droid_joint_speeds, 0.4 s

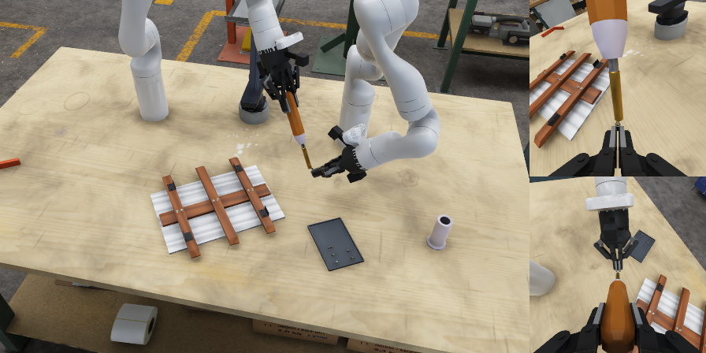R joints 81 15 3 109 26 31 -31, 234 152 253, 33 39 -86, 89 -43 14, 30. L joints -2 44 34 129 -55 73 -156, 312 259 93, -15 -72 -68, -88 41 -24, 2. Camera 1254 307 1014, -69 -15 -71, -21 98 0

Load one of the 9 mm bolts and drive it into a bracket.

[0.00, 0.00, 0.00, 0.00, 0.00, 0.00, 0.00, 1.00, -0.05, 0.13, -0.02, 0.00, -0.06, 0.04, -0.06, 1.00]
